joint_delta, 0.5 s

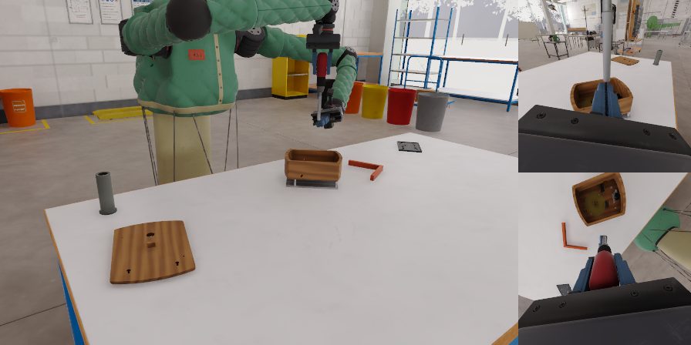R joints 96 8 -83 105 -83 95 -38, 588 227 362, 0 0 -100, -70 -72 -1, 35. L joints 43 80 -75 130 -138 -13 6, 588 237 176, 52 -85 -10, -84 -49 -24, 2. Torso joints 675. Camera 1578 -705 477, -78 53 -34, 56 83 1

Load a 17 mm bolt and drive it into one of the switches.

R492499507500495509296465 L557503439500479488671498
